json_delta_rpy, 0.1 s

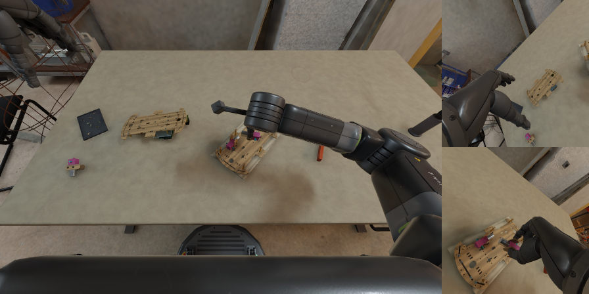R 438 -98 131, 0 -1 -100, 97 -24 0, 10, tips 15 30 124, 15 65 125, 6 45 63, -10 43 56, -22 42 51. L 412 329 386, 0 0 -100, -98 17 0, 96, tips 15 12 123, 21 -106 124, 4 -106 125, -13 -107 122, -28 -104 102. Base. Head 0 55. Camera 91 2 587, 53 0 -85, 0 -100 0

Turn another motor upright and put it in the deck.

{"right": {"position": {"x": 0.9, "y": -1.1, "z": -1.2}, "rotation": {"roll": -0.1, "pitch": 0.1, "yaw": 1.0}, "grip": 0.00}}
